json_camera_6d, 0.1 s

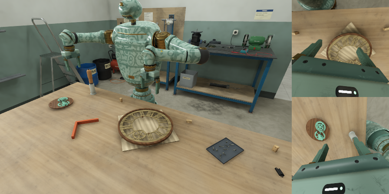R -525 -218 1113, 0 88 48, 50 -42 76, 80. L 24 -50 926, 1 88 48, 70 33 -63, 110. Base. Camera 578, -1 -87 -49
{"right": {"position": [-0.525, -0.218, 1.113], "rotation": [-0.864, -0.241, 0.441, 0.503, -0.418, 0.756], "gripper": 0.080}, "left": {"position": [0.024, -0.050, 0.926], "rotation": [0.711, -0.347, 0.612, 0.704, 0.332, -0.628], "gripper": 0.110}, "base": [0.000, 0.000, 0.000]}

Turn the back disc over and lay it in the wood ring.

{"right": {"position": [-0.555, -0.180, 1.108], "rotation": [-0.780, -0.301, 0.548, 0.625, -0.364, 0.690], "gripper": 0.080}, "left": {"position": [0.024, -0.050, 0.926], "rotation": [0.711, -0.347, 0.612, 0.703, 0.333, -0.628], "gripper": 0.110}, "base": [0.000, 0.000, 0.000]}
